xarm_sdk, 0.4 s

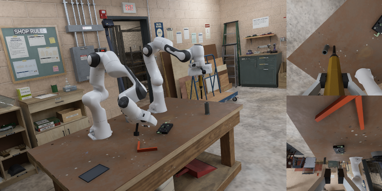R 560 -316 169, -15 64 -75, -98 -22 0, 13. L 562 366 347, 0 0 -100, -63 -78 0, 28. Camera 1510 -1163 643, -73 66 -21, 69 72 -13
right.set_servo_cartesian([560.4, -316.0, 169.5, 179.8, 41.4, -77.3])
right.set_gripper_position(143)
left.set_servo_cartesian([562.3, 365.7, 347.5, 179.8, 0.1, -38.9])
left.set_gripper_position(297)

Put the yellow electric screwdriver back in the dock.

right.set_servo_cartesian([560.4, -316.0, 169.6, 179.8, 41.4, -77.3])
left.set_servo_cartesian([552.1, 442.9, 340.3, 180.3, 0.4, -38.6])
left.set_gripper_position(1)
